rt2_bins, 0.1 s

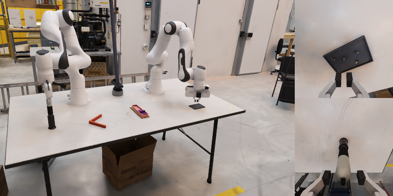R 412 -607 208, 0 1 -100, 100 0 0, 51. L 501 497 61, 0 0 -100, 45 89 0, 10. Camera 1811 -701 746, -81 45 -37, 47 88 5

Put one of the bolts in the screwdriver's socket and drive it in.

0 128 128 125 128 128 128 94 128 128 127 128 128 128 224
